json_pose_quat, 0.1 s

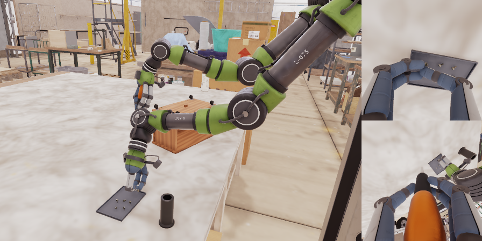R 707 53 251, 1 48 -88, -81 52 28, 19, tips 0 -18 144, 12 19 146, -12 17 146. L 614 257 28, 0 -1 -100, -4 100 -1, 0, tips 0 5 128, 12 -4 130, -12 -4 130. Base. Camera 247 913 565, 30 -89 -35, -94 -33 4
{"right": {"position": [0.707, 0.053, 0.251], "rotation": [0.116, -0.437, 0.864, 0.219], "gripper": 0.019, "thumb": [0.000, -0.018, 0.144], "index": [0.012, 0.019, 0.146], "middle": [-0.012, 0.017, 0.146]}, "left": {"position": [0.614, 0.257, 0.028], "rotation": [0.002, -0.019, 1.000, -0.003], "gripper": 0.000, "thumb": [0.000, 0.005, 0.128], "index": [0.012, -0.004, 0.130], "middle": [-0.012, -0.004, 0.130]}, "base": [0.000, 0.000, 0.000]}

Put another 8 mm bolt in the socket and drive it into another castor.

{"right": {"position": [0.707, 0.053, 0.252], "gripper": 0.004, "thumb": [0.000, 0.002, 0.136], "index": [0.012, 0.002, 0.140], "middle": [-0.012, 0.000, 0.139]}, "left": {"position": [0.614, 0.257, 0.035], "rotation": [0.002, -0.023, 1.000, -0.003], "thumb": [0.000, 0.003, 0.126], "index": [0.012, -0.003, 0.129], "middle": [-0.012, -0.003, 0.129]}}
